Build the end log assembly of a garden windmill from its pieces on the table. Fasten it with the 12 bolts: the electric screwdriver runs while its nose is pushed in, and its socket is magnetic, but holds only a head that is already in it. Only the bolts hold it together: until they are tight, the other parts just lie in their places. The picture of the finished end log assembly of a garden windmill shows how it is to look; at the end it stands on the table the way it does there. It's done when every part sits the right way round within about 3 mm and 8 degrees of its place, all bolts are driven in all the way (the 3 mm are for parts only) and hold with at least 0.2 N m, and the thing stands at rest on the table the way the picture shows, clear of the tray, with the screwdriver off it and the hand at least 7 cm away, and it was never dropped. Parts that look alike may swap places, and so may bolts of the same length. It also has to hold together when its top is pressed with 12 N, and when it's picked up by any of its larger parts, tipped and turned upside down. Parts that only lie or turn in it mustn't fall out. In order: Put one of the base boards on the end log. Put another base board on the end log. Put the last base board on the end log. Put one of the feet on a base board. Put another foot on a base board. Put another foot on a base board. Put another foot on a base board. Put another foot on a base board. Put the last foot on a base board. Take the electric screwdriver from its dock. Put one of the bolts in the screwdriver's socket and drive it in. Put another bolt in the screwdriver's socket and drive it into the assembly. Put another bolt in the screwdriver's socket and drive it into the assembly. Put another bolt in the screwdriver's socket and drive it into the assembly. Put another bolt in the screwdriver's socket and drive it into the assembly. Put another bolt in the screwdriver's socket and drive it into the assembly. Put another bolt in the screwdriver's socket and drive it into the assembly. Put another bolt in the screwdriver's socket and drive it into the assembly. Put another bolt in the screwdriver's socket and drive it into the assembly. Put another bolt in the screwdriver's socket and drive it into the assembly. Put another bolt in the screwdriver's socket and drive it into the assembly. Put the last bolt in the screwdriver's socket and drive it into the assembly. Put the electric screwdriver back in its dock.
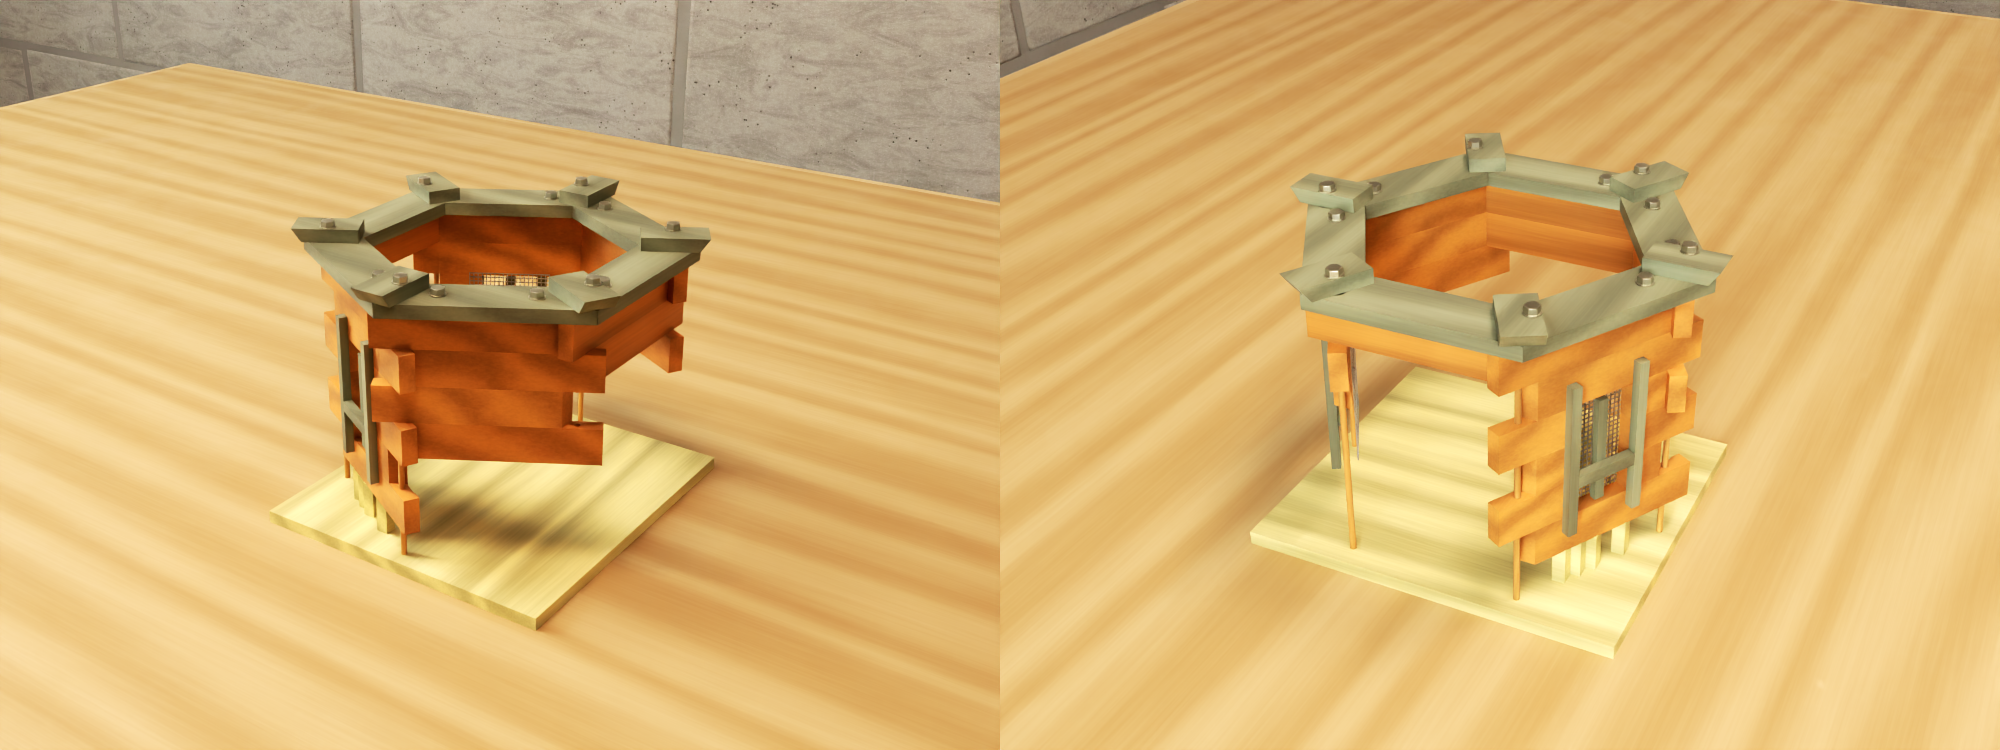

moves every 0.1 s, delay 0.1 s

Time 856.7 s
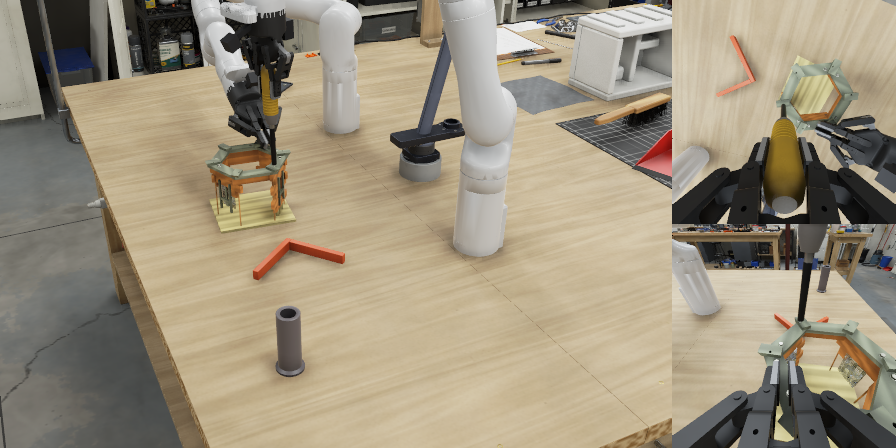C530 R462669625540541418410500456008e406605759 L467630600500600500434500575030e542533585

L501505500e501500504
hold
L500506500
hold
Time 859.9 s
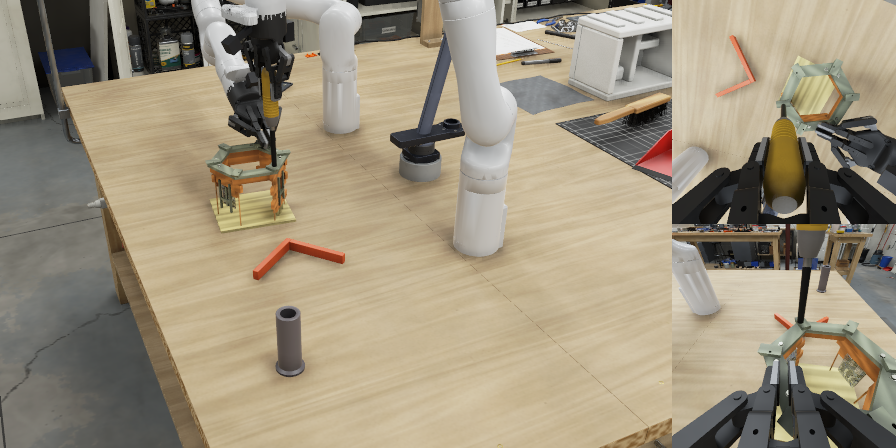C530 R462669625540541418410500456008e406605759 L467631601500600500434500575030e542533586

hold
hold
L500503500
L500499500
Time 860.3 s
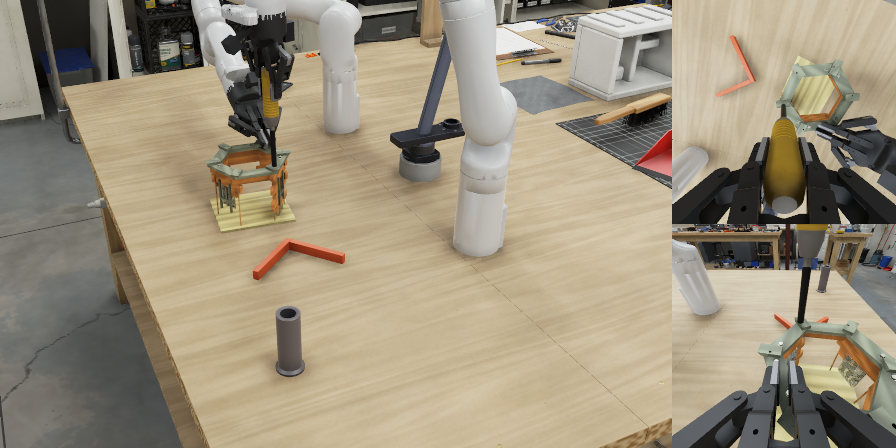C530 R462669625540541418410500456008e406605759 L467631601500600500434500575030e542533586

L500496500
L501494500
L501490500
L500486500
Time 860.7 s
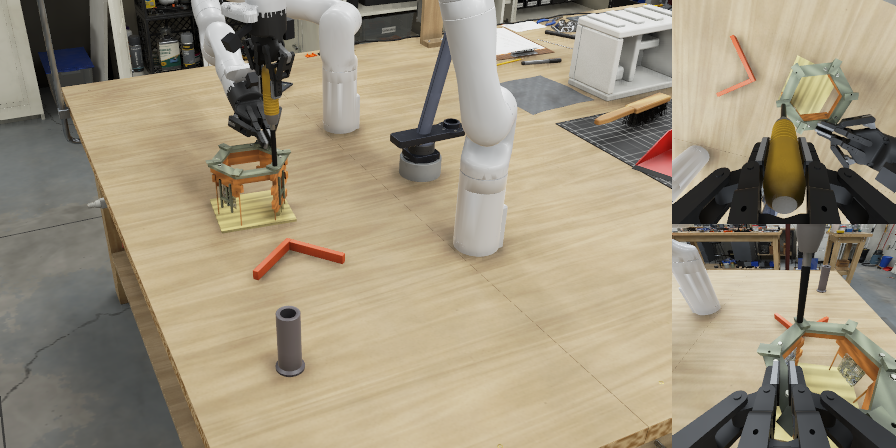C530 R462669625540541418410500456008e406605759 L467630601500600500434500575030e542533586

R500500501 L499484499
R500499501 L500478499
R499497502 L499474501500500501500
R497494506 L498479509
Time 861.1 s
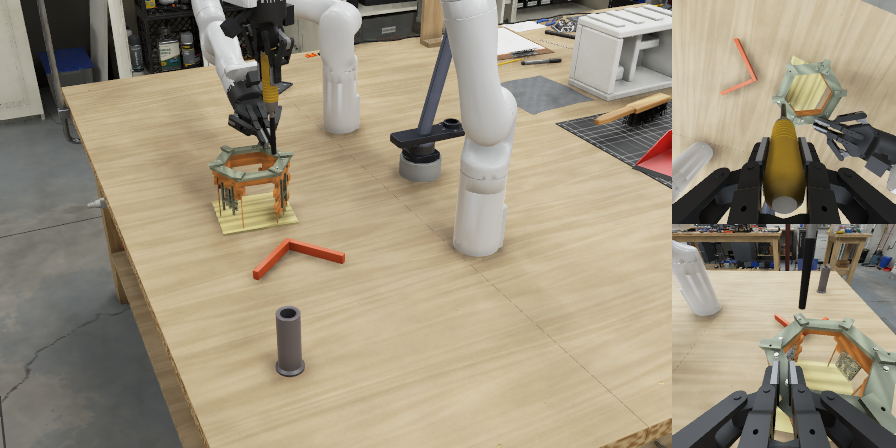C530 R462668625541541418410500456008e406605759 L467622600500600500434500575030e544532585

R493493513 L496485517
R488491522 L494491525
R485489531 L492496531
R486489541503500500500 L492498536
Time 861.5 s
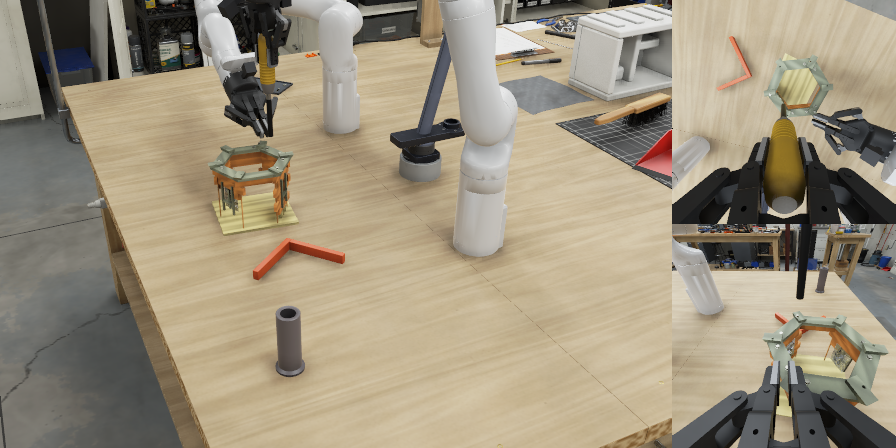C530 R459665633540541418410500456008e410602767 L465616608500600500434499575030e542533587

R489490548506501499500 L491497536
R492491553509501498500 L491498537
R494494555512501498500 L491499537
R495497554514502498500 L492500536
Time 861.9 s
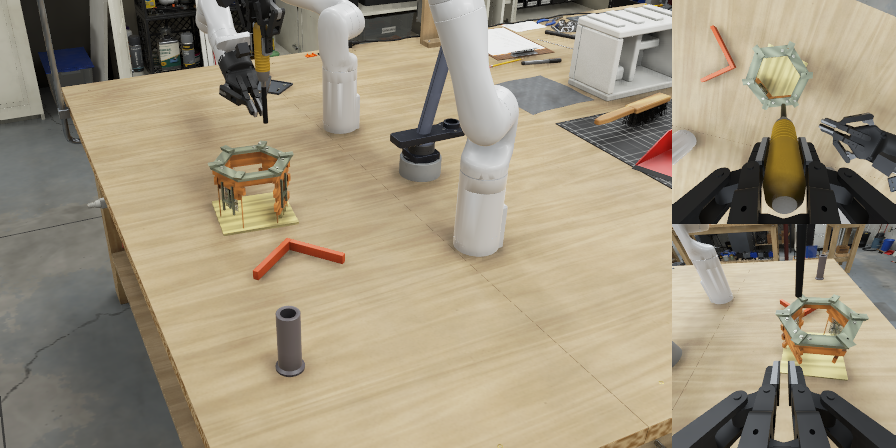C530 R454661654539549422409505458008e426592786 L462615624500600500434500575030e536536593

R496500554515502498500 L492500531
R497502555515502498500e549458508 L495500523
R499503555515503498500 L497499513
R501503554516503498500 L498499506
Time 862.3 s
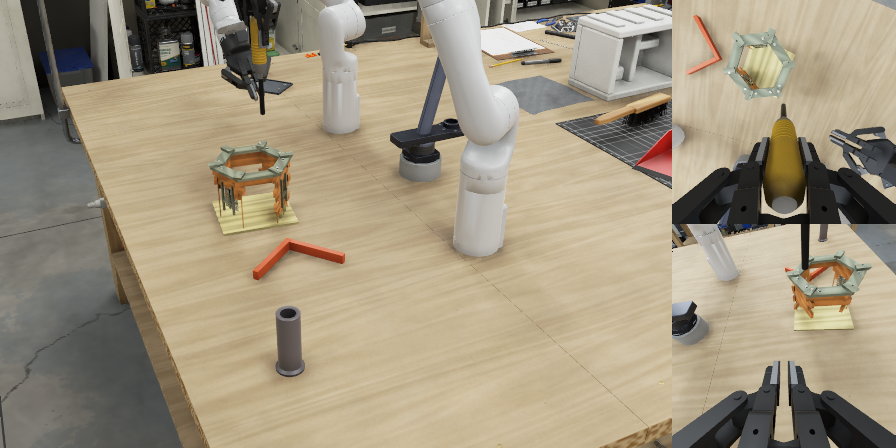C530 R453661677537563432408516464008e448574794 L459615636500600500434500575030e530539600

R503503554516503498500
R502503554515503498500
R502504554515504499500
R502505554516504499500
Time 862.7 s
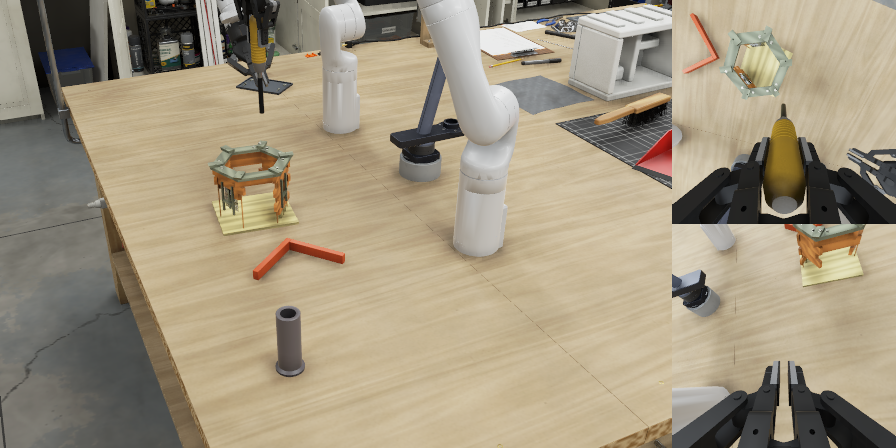C530 R454662700535576445407524474008e468560794 L459616637500600500434499575030e529540601

R502506555516504499500
R501507556515504500500
R502508556515505500500
R503509555515505500500
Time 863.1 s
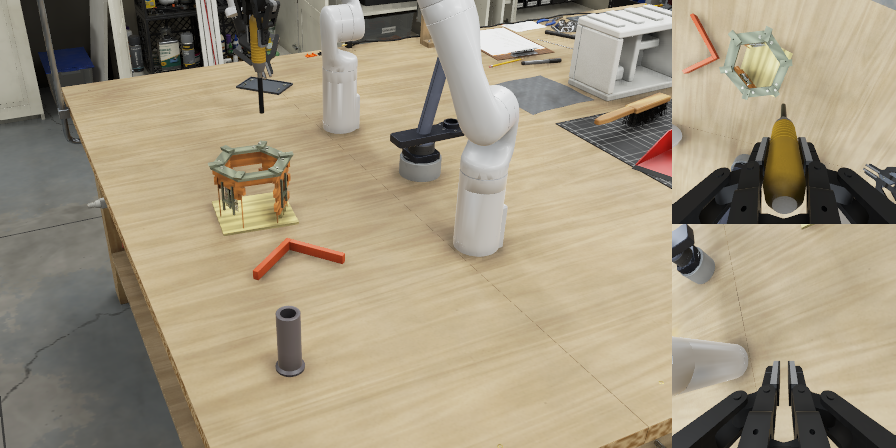C530 R455664723532586460405529486008e483551789 L459616637499600500434499575030e529540601

R503509556516505501500
R503510556516505501500
R502510556515505502500
R502510556515505502500
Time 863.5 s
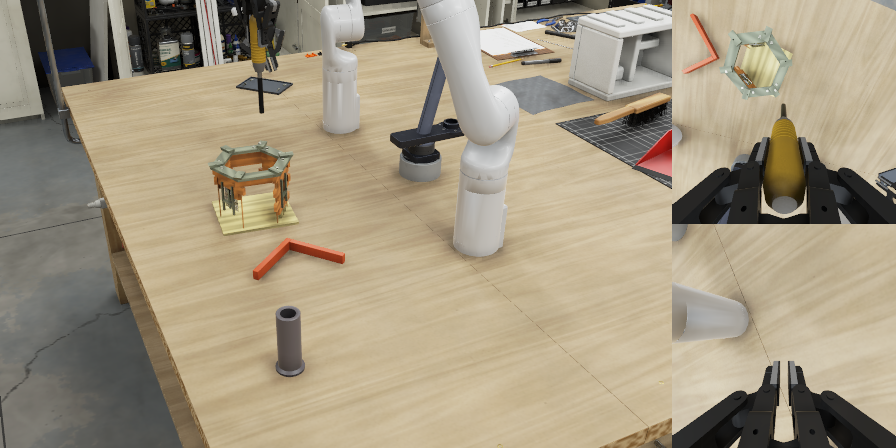C530 R456668747529593476405530500008e492545783 L459616637499600500434499575030e529540601

R503509555515506502500e511493490
R503510553515506503500
R503512552515505503500
R503513553515505503500
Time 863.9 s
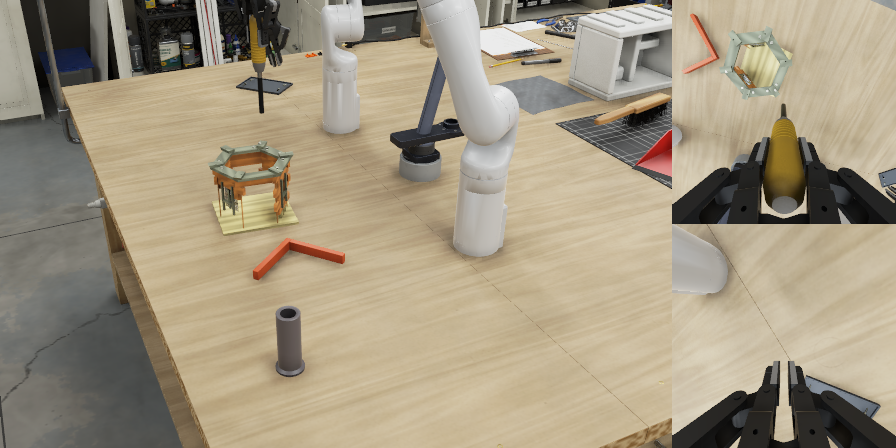C530 R458673770524597493404525514008e497543780 L459616636499600500434499575030e529540601

R503515554515506504500 L500499500
R503517553515506504500e499501501
R503519550514505504500
R502523546512504504500
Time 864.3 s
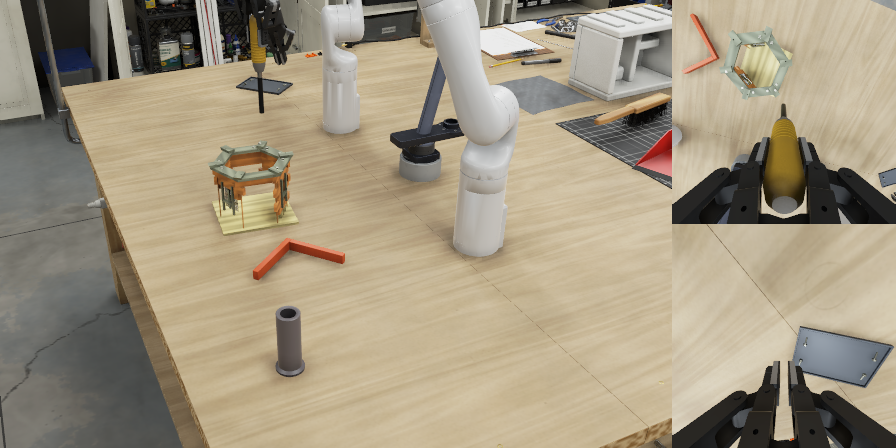C530 R460679792520597510405517527008e497543780 L459616636499600500434499575030e530540601

R502527538510503504500
R501529526507502503500
R500526515e486515519
R499519506
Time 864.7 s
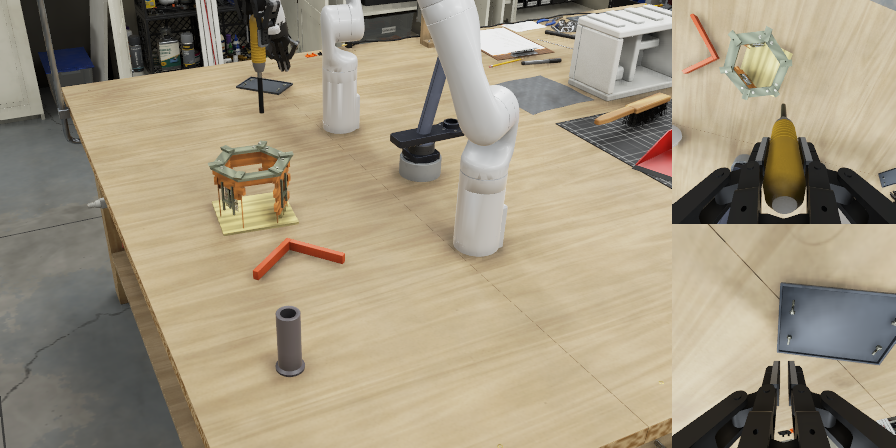C530 R461689806517596520406510533008e492548787 L459616636499600500434499575030e530540601

R499512501
hold
R499502499
hold
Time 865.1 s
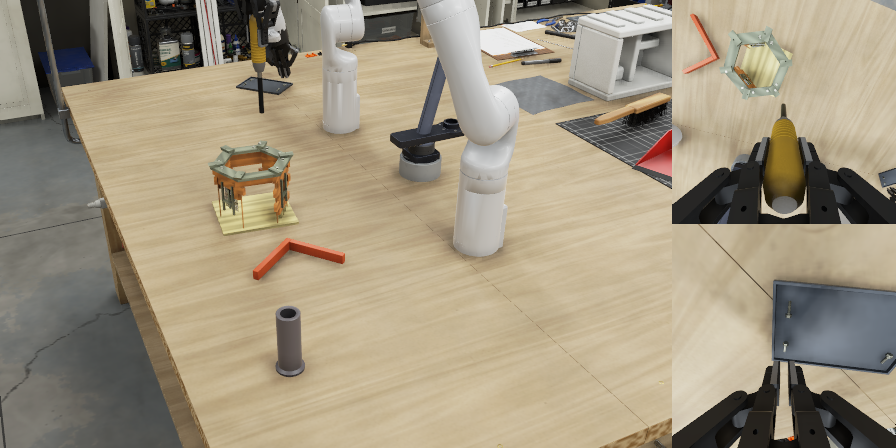C530 R461695807517596521406509533008e489551791 L459615637499600500434499575030e529540601

hold
R500500500
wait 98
R500501500
R501504500500502500500
R502507500500504500500
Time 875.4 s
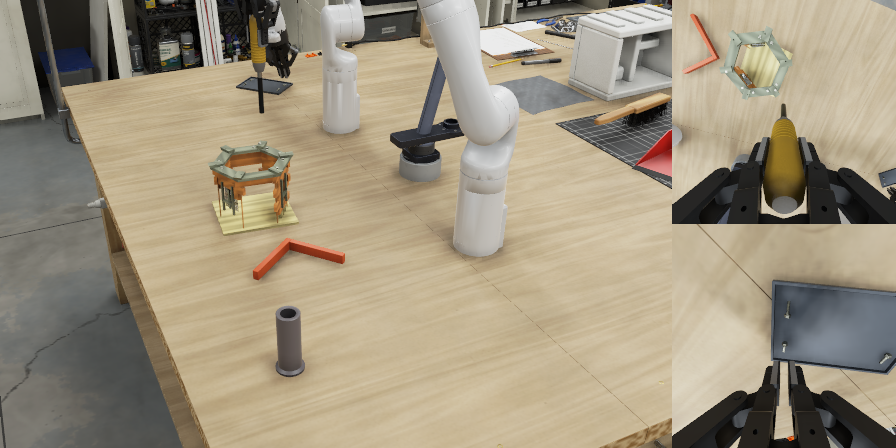C530 R461695807517596521406509533008e489551791 L459616637499600500434499575030e529540601

R501511501500505500500
R500512500500505500500
R500511500
R499506500
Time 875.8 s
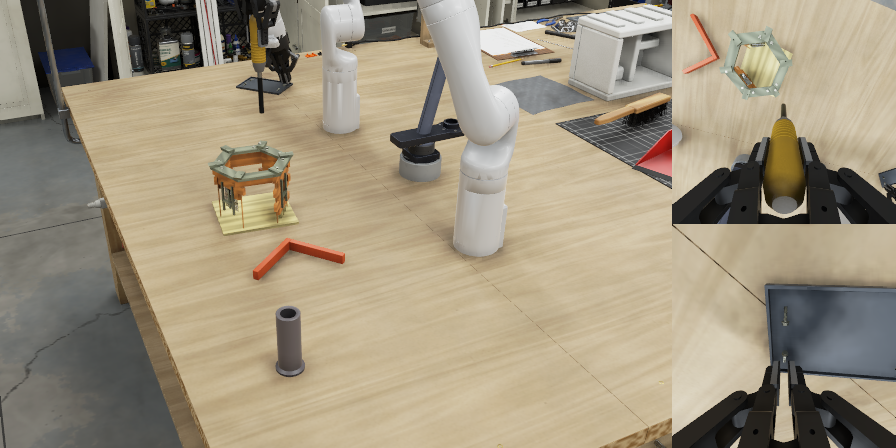C530 R461700807518596520409509539008e486554794 L459616637499600500434499575030e529540601

R500503500500501500500
hold
R501502500500500500497
hold
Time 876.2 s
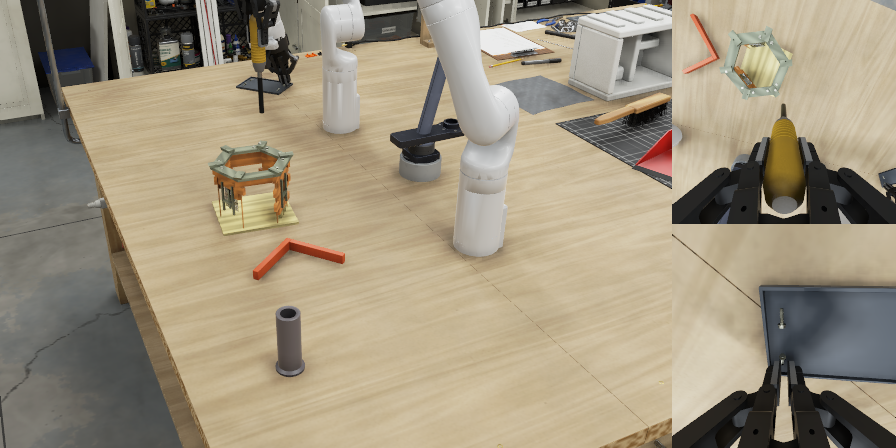C530 R461700807518596520409509540007e485555795 L459615636499600500434499575030e529540601

hold
hold
hold
hold
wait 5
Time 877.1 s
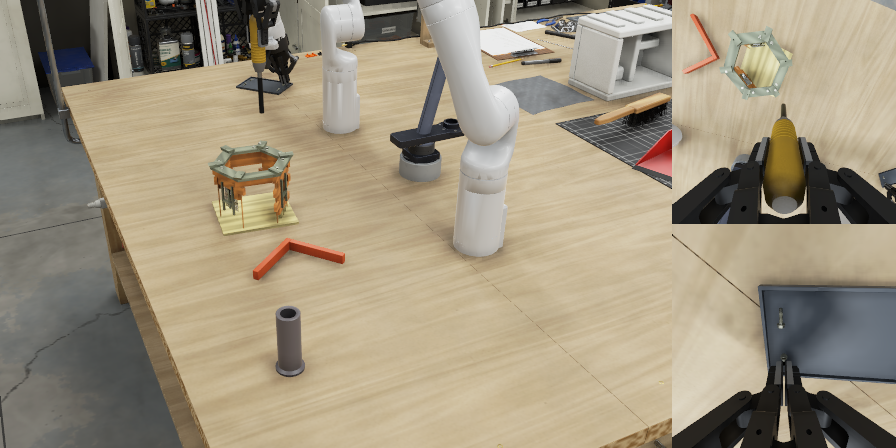C530 R461700808518596520409509540001e485555794 L459616636499600500434499575030e529540601

hold
R501498499
R501492499
R500481495499499500500
R499470487497498499500e520483484
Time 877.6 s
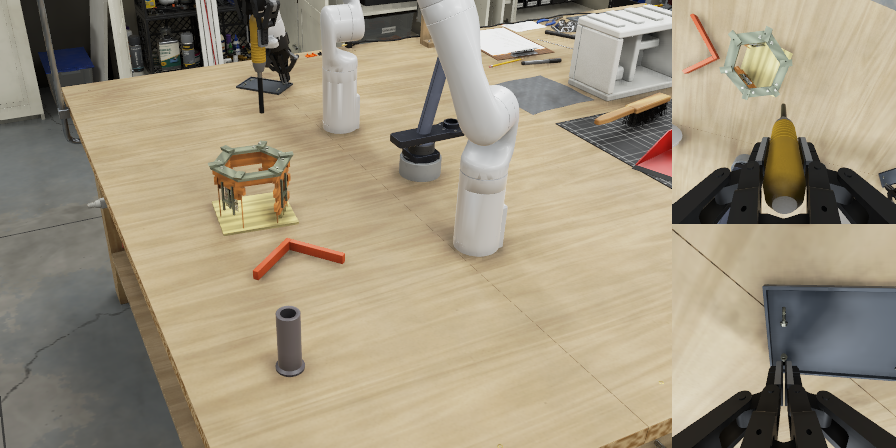C530 R461698807518596520409509540001e486554794 L459616637499600500434499575030e529540601

R497466475493497498500
R496467466490496496500
R495471459488494496500
R495474453486493496500
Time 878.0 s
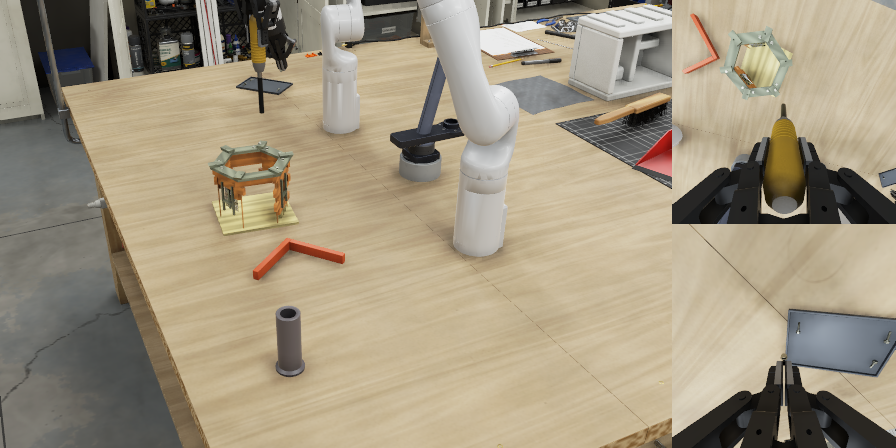C530 R459684796520597511407516534001e493547786 L459616637500600500434499575030e529540601

R496479451485494496500
R496483450484494496500e501504507
R496487448484493496500
R495488446484493497500
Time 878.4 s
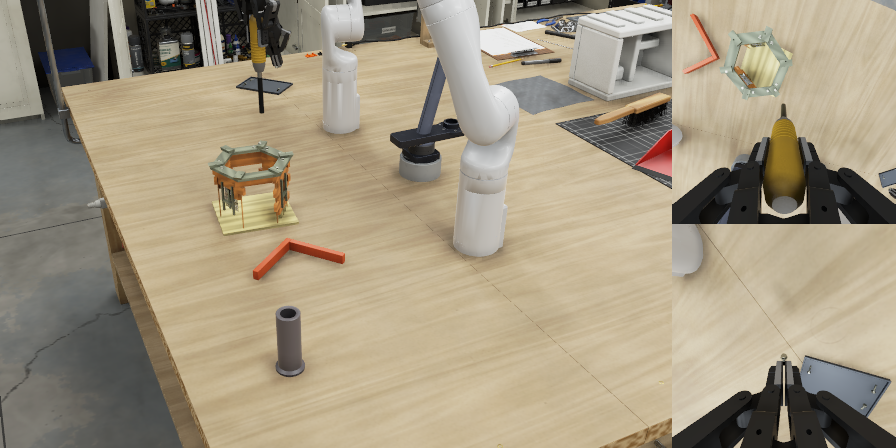C530 R458676775525597494405526520001e496545783 L459616637500600500434499575030e529540601

R494490444484493497500
R495491443483493497500
R496493444483493498500
R495494445484494499500
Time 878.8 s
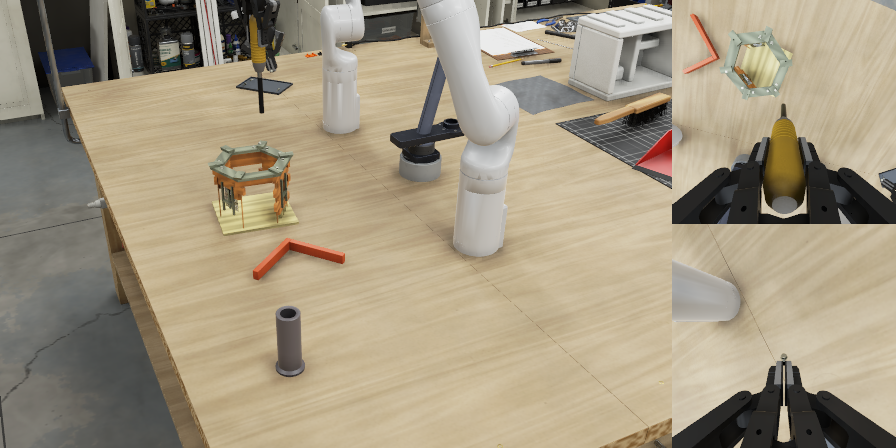C530 R455672752530592476405532504001e491548787 L459616637499600500434499575030e529540601

R494494446484494499500e479520521
R493494446483494499500
R494495444483494500500
R495496443484494500500
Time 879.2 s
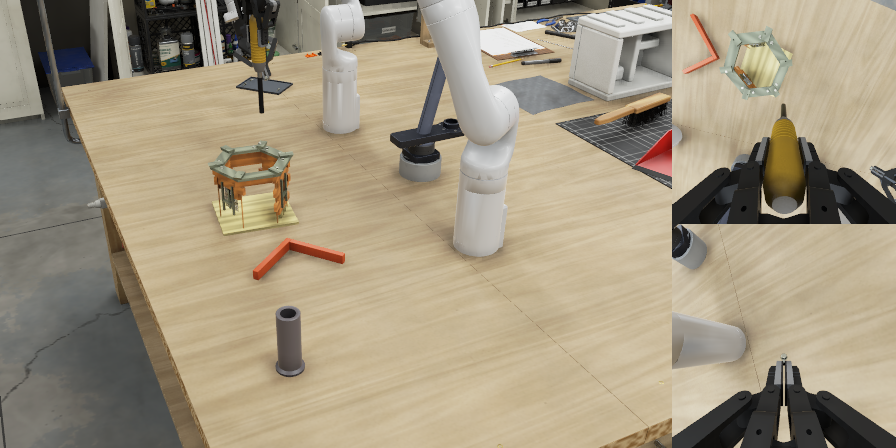C530 R452669729534585459406531488001e482555794 L459616637499600500434499575030e529540601

R497497443484495500500
R498498443483495501500
R499499444483495502500
R498500445483496502500
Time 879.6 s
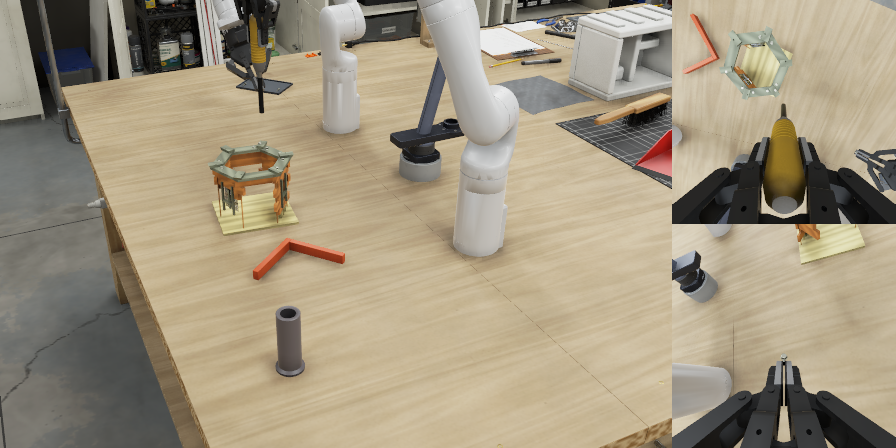C530 R451668705537574444407526473001e468565799 L459615637499600500434499575030e529540601

R498501446483496502500
R499502446483496502500
R500503445484497502500
R499503445484497503500
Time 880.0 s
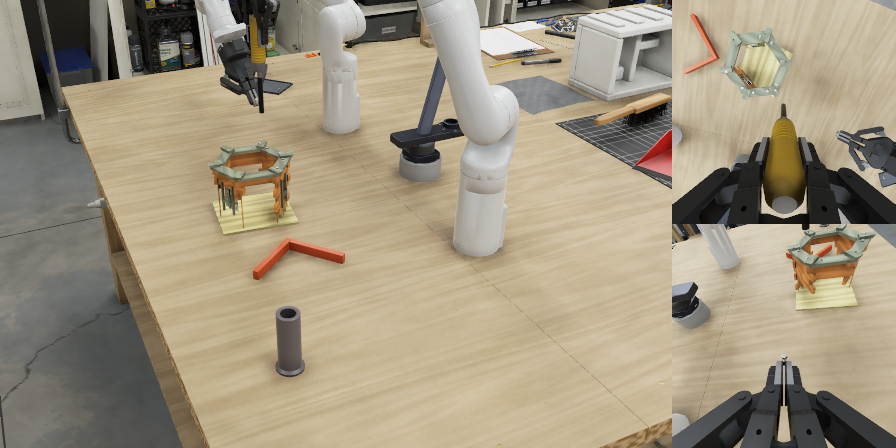C530 R450669682539560430409516462001e449581801 L459615637499600500434499575030e529540601

R500502445484497503500
R502500444485498503500
R505497445488499503500
R506493449491500502500
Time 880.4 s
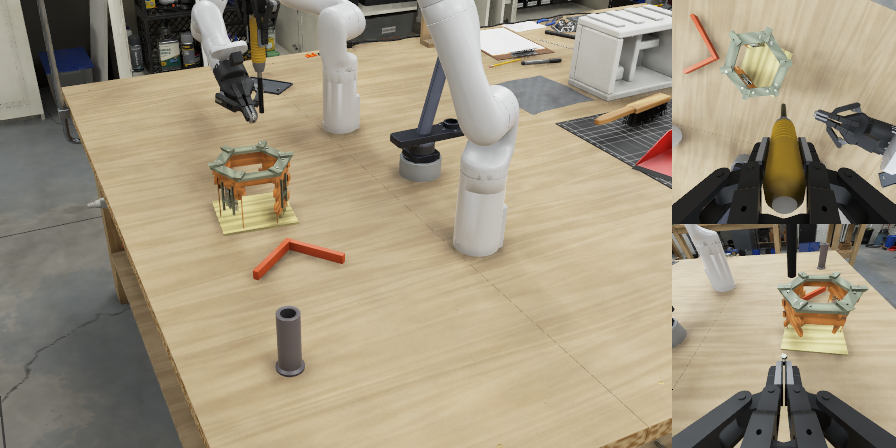C530 R450670658541546421410504456001e429601795 L459615637499600500434499575030e529540601

R508490457495500501500
R511488467
R511488477
R509491485
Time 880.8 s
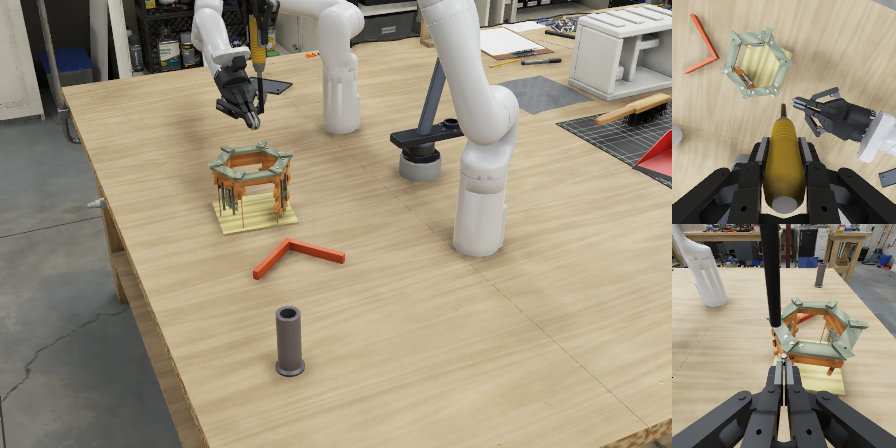C530 R454666642541542419411500455001e417605781 L459616637499600500434499575030e529540601

R505496492
hold
R501500500499500500500
hold
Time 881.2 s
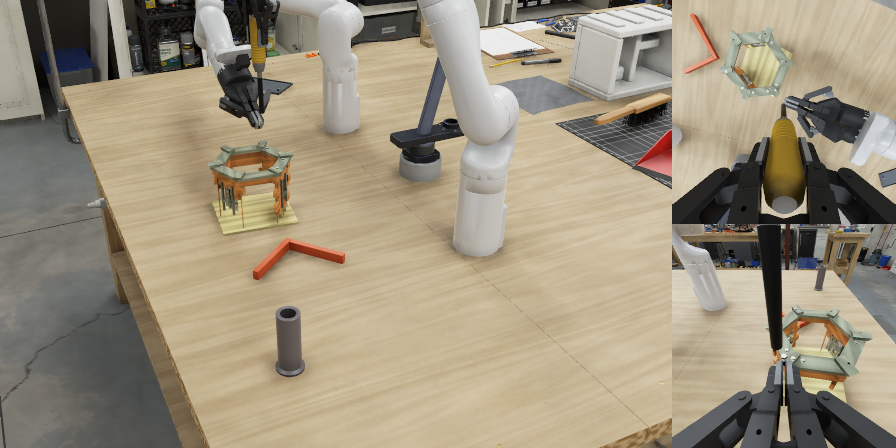C530 R456664639540542419410500456001e415603777 L459616636499600500434499575030e529540601

hold
hold
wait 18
L500500500500501500500
L497503499500504500500
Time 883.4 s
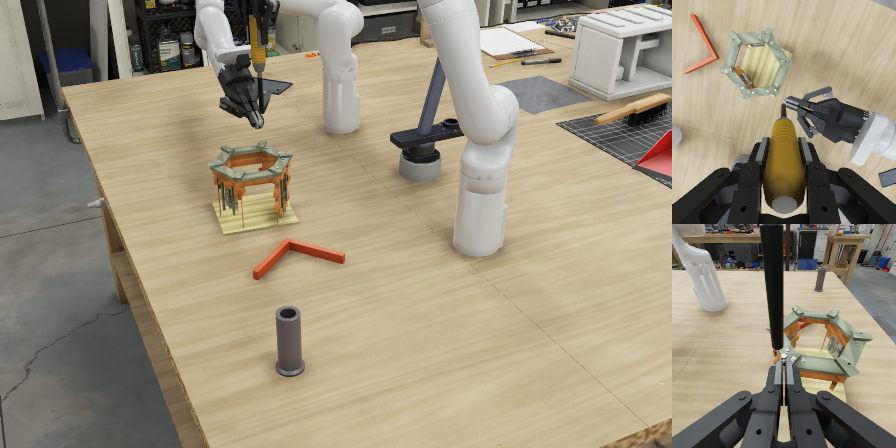C530 R456664639540541418410500456001e415604778 L459616636499600500434499575030e529540601

L495506499500508500500
L496507499500510500500
R500499500 L499505500500510500500
hold
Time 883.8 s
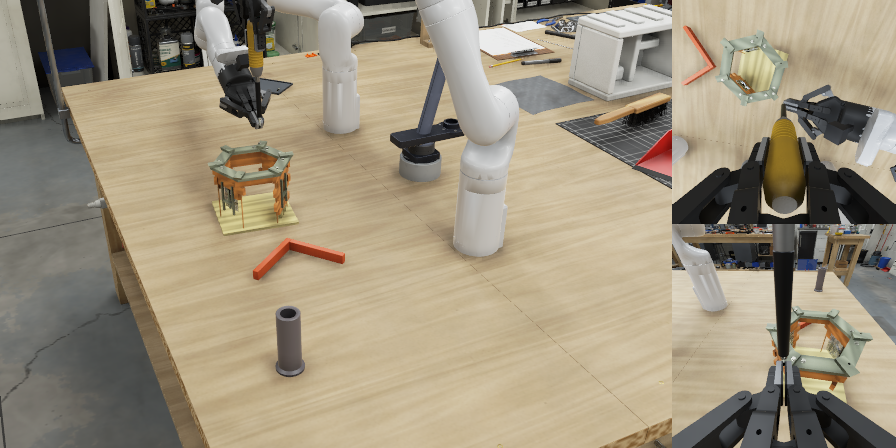C530 R456664639540541418410500456001e415604777 L458618636500600500443499582030e528540600

hold
hold
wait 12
L500500500
L500502500
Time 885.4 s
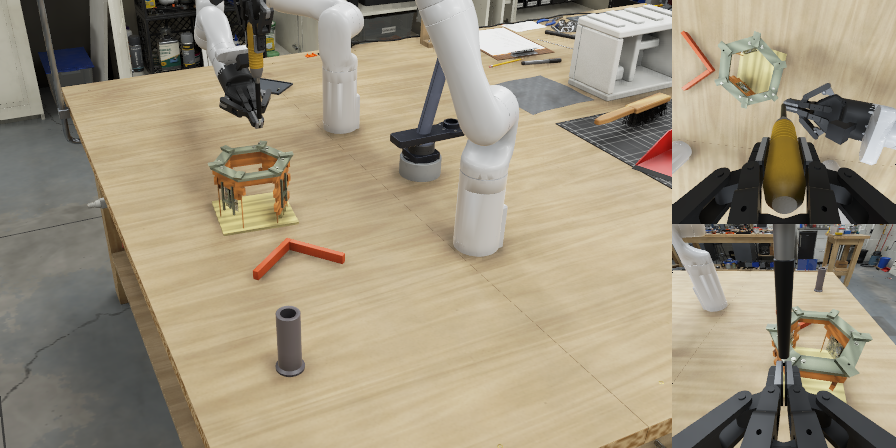C530 R456664639540541418410500456001e415603778 L458618636500600500445499584030e528540600

L500503500
L500502500
L500501500
hold
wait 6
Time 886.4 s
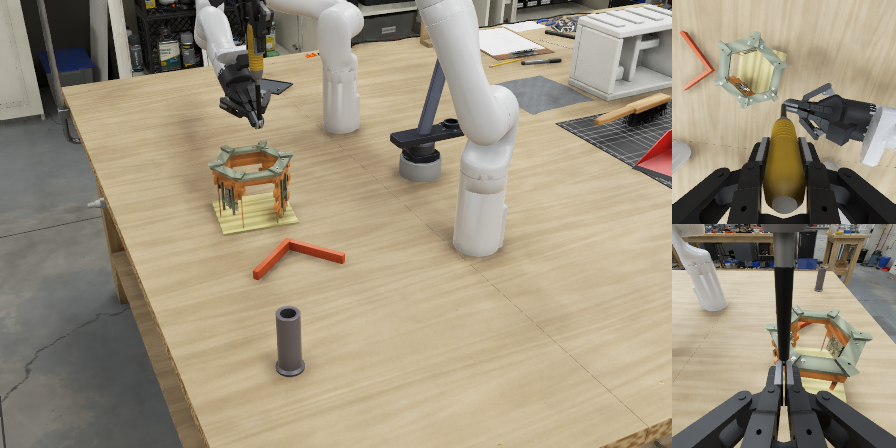C530 R456664639540541418410500456001e415603777 L458619636500600500445500584030e528540600

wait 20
R500499500500500500505
R500500500500500500503
hold
R500502500
R500505501
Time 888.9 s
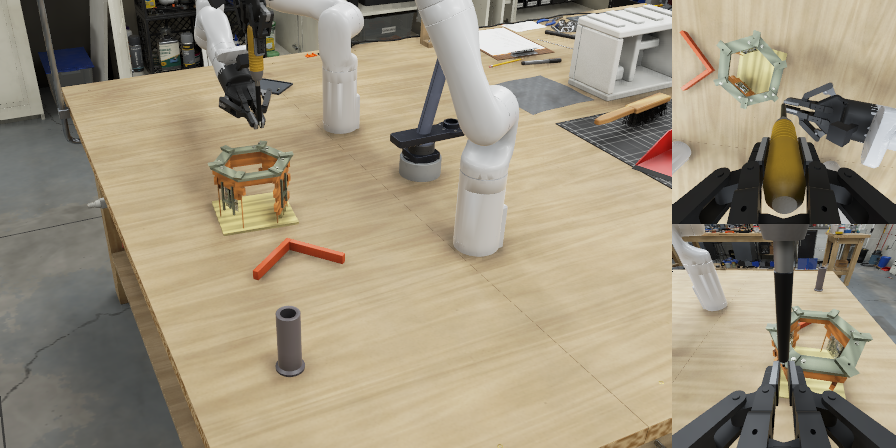C530 R456664639540541418410500455008e415603777 L458620636500600500445500584030e528541600

R501507501 L499497496
R501507500 L499497490500499500500
R501505500 L498497479500497500500
L497498469500497500500
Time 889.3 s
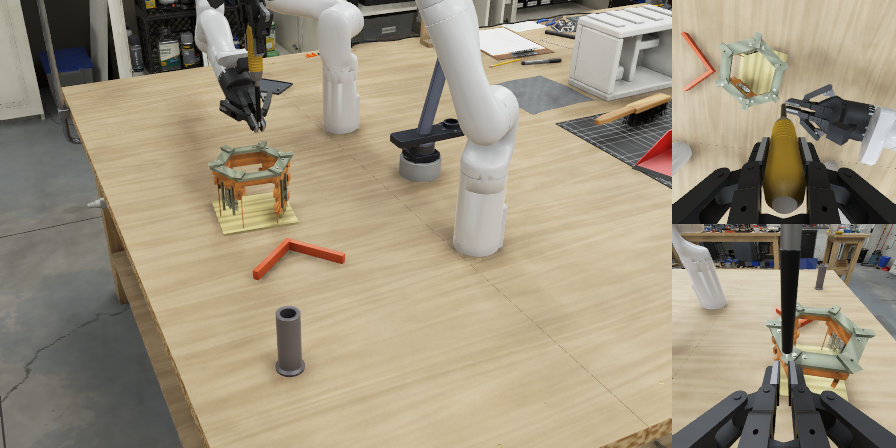C530 R456666639540541418410500456008e414605777 L457620634500600500445500584030e528540600

R502501498 L496498460500497500500
R503500494 L495500455500497500500
R507500488 L494500452500497500500
R509500481 L494501450500497500500
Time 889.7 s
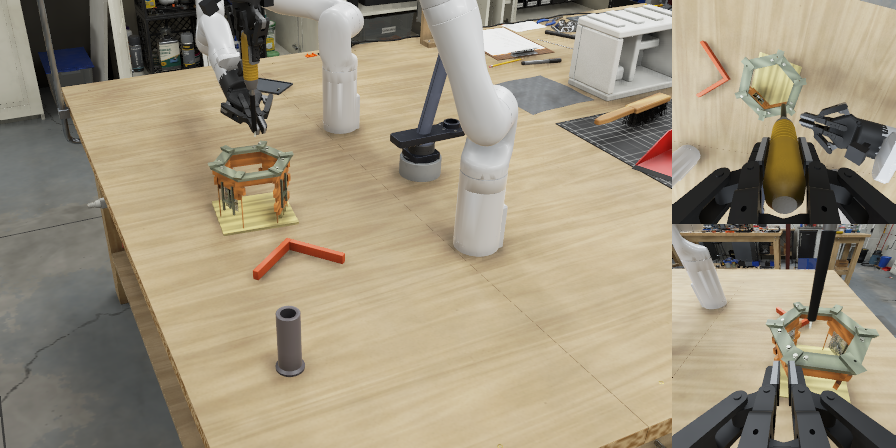C530 R457667638541541418411500455008e413605776 L456619619500600500441500581030e530538593

R512500476 L495502454500497500500
R512500473 L495503460500497501500
R511502476 L496506470500497500500
R509503481 L496507477499497500500
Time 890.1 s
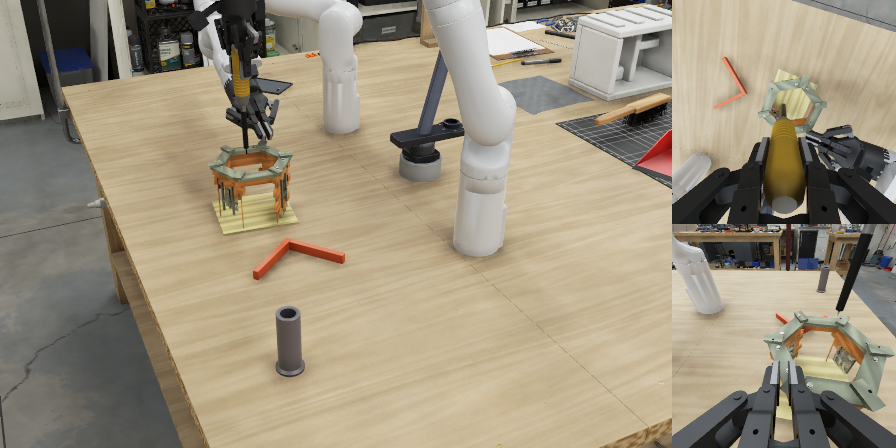C530 R461667628541541419411500455008e408604763 L453621600499600501438499578030e531537587

R505503489 L498507485499497500500
R502503496 L499505490500497500500
L500503494
R500501500
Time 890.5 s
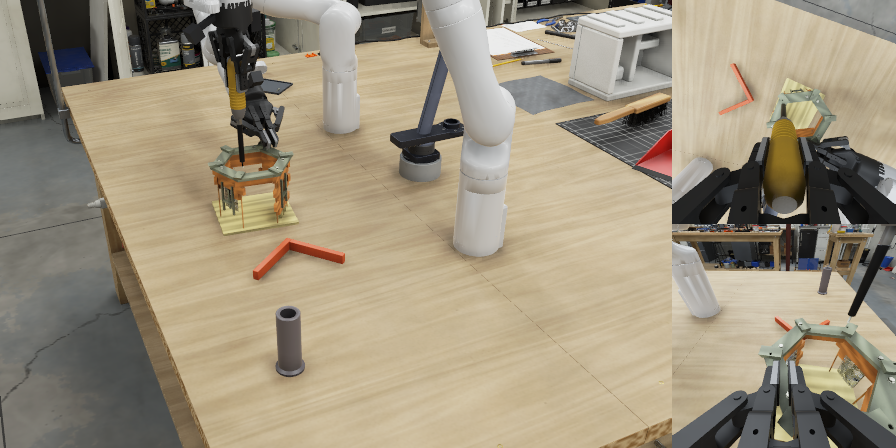C530 R464668623541541419411500455008e405604756 L452624592500600500435499576030e530537585

R500500500
hold
hold
hold
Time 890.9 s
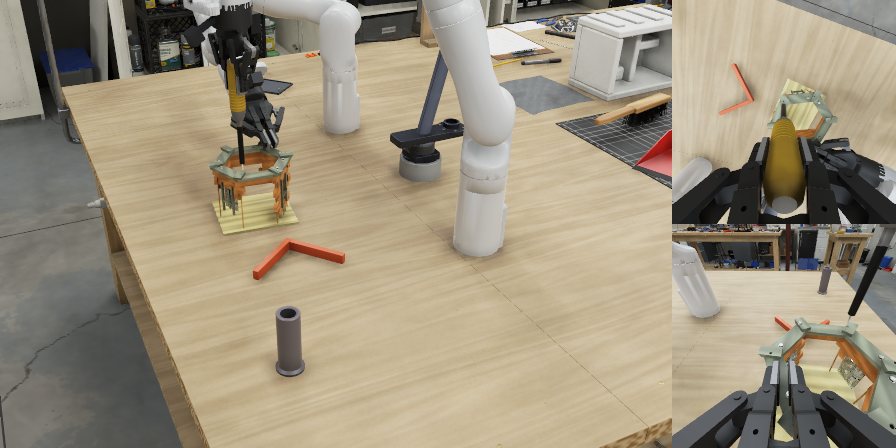C530 R464668623540541418410500455008e405605756 L452624592500600501434499575030e530537584

hold
hold
hold
hold
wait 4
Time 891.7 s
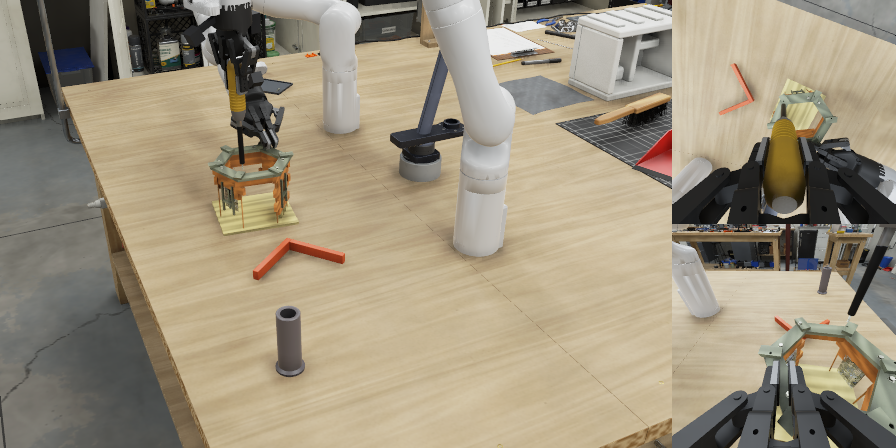C530 R464668623540541418410500456008e405605756 L452624592500600501434499575030e530537585

hold
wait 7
L499502499
L498504498
L498505498
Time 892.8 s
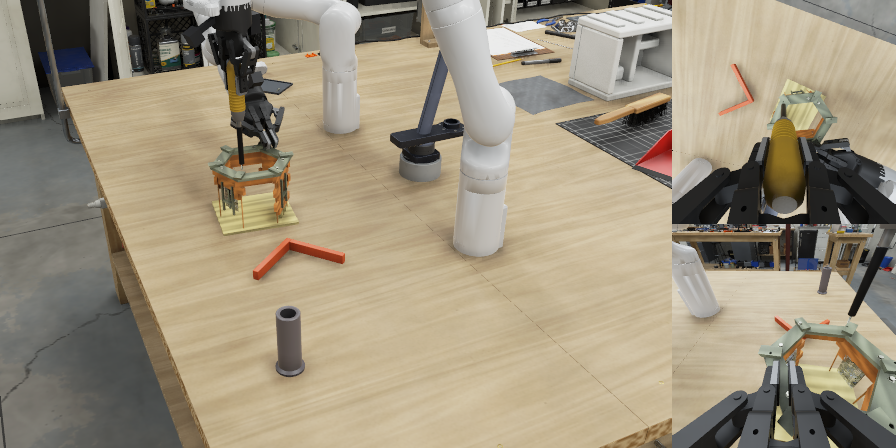C530 R464668623540541418410500456008e405605756 L452625591500600500434499575030e530537585

L499503499
hold
L500500500
hold
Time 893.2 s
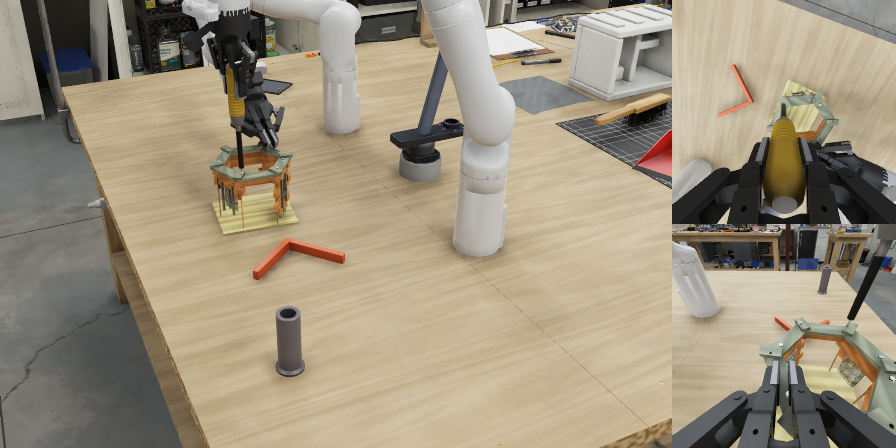C530 R464668623540541418410500456008e405605756 L452626591500600501434499575030e529537584

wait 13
L501499499500500501500
L501500498501500501500
hold
hold
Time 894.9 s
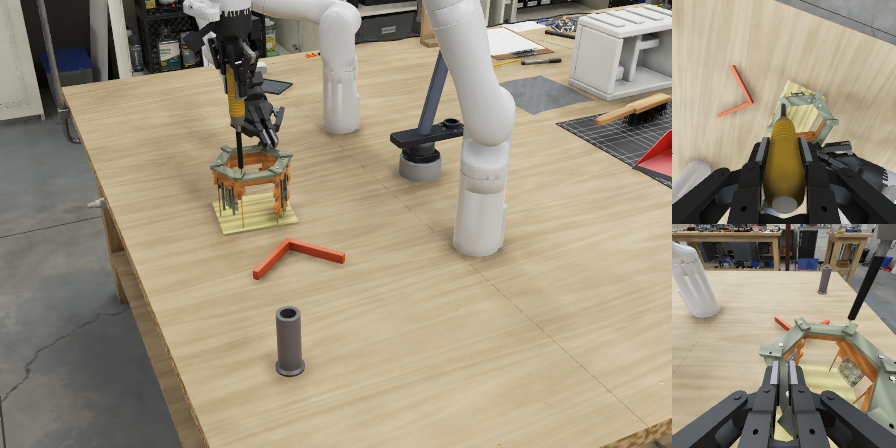C530 R464668623540541418410500456008e405605756 L452626591499600501434499575030e531537584

L500499500
hold
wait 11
L500501501
L500502501
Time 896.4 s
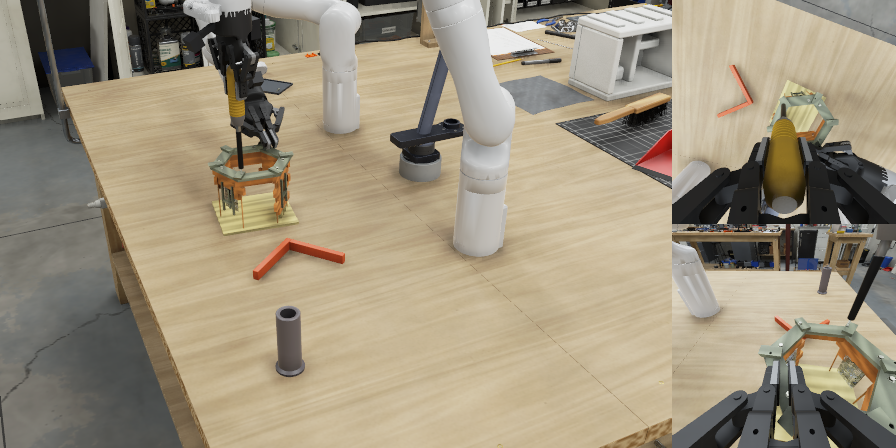C530 R464668623540541418410500456008e405605756 L452626591499600501434498575030e530537584

L501502501
hold
L500499500
hold
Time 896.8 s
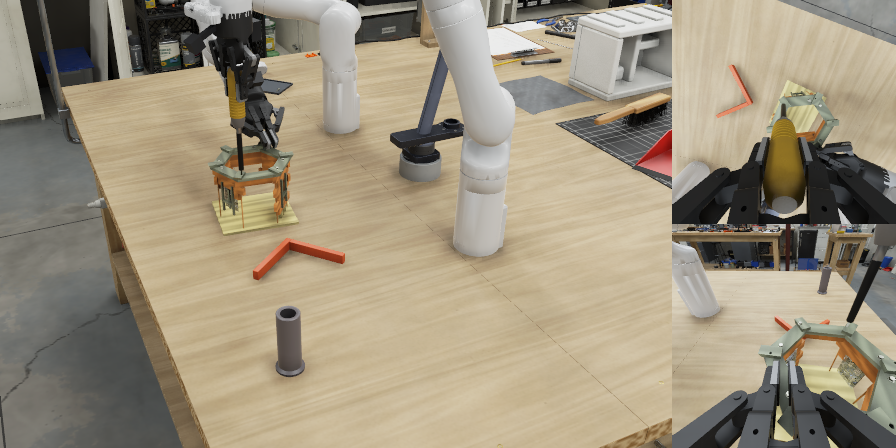C530 R464668623540541418410500456008e405605756 L452627591499600501434498575030e531537584

L500501499
L501503499
L501504499
L500503500
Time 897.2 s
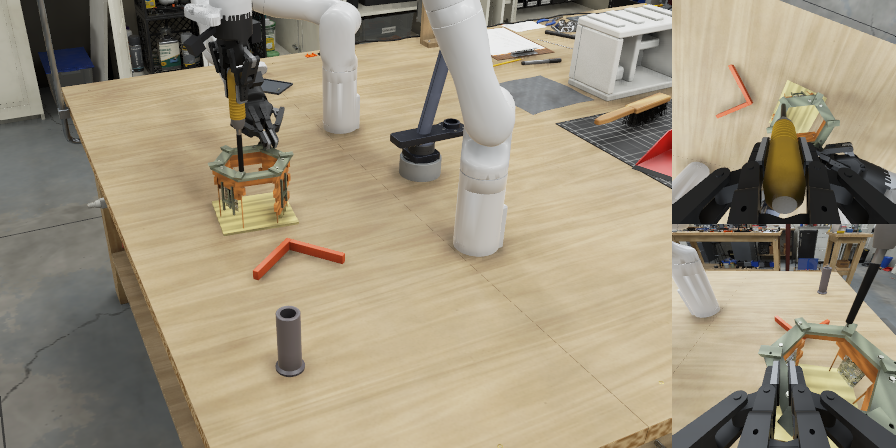C530 R464668623540541418410500456008e405605756 L452628591499600501434498575030e530537584

hold
hold
hold
hold
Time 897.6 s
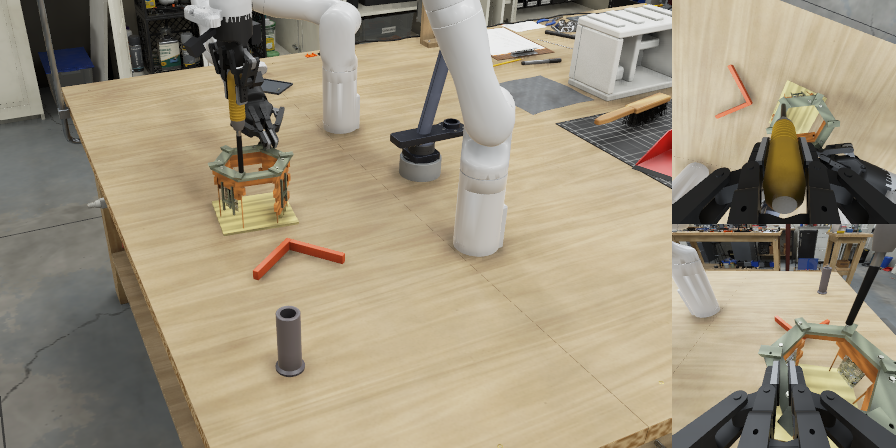C530 R464668623540541418410500456008e405605756 L452629591499600501434498575030e530537584

hold
hold
hold
hold
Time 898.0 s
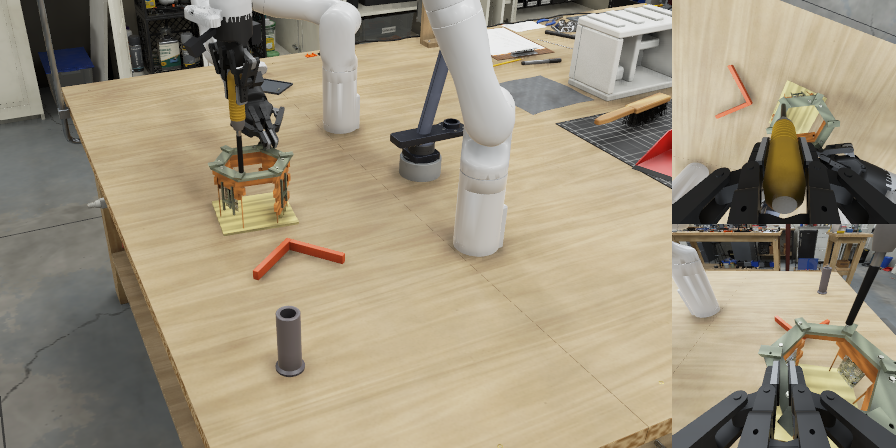C530 R464668623540541418410500456008e405605756 L452629591499600501434498575030e530537584

hold
hold
hold
hold
